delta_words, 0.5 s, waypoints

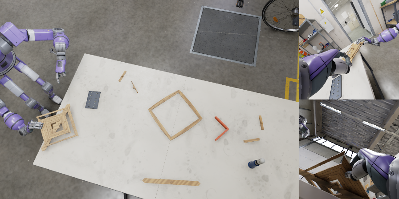R -846 1628 521, 100 -6 -3, -6 -100 1, 0, tips 15 39 124, 20 54 126, 4 53 125, -12 53 121. L -704 1525 866, -1 98 -21, 8 21 97, 0, tips 32 -78 95, 29 -110 122, 6 -40 64, -10 -38 59. Base. Camera 1689, -3 92 40, 100 3 0

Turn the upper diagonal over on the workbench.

R right 0 tipaway 0t500526488i499478490m501494497r501496498 L right 0t500500501i500501500m500500500r500500500 B500500500
